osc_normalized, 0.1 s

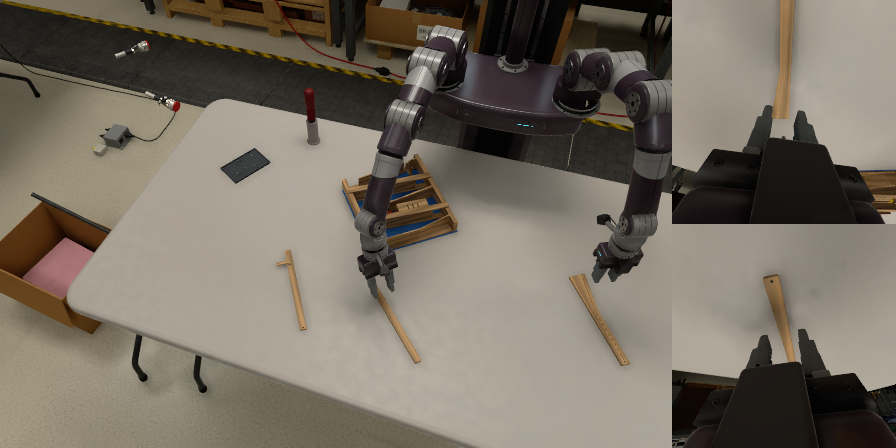R 628 -203 59, 24 23 -94, -68 73 1, 40. L 464 350 135, -1 0 -100, 38 -93 0, 33. Base. Camera 1415 -18 1372, -58 -23 -78, -32 95 -4

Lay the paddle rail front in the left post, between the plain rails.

[-0.008, -0.006, -0.062, -0.002, -0.005, 0.002, 0.08, 0.000, 0.000, 0.000, 0.000, 0.000, 0.000, 0.30, 0.000, 0.000, 0.000]
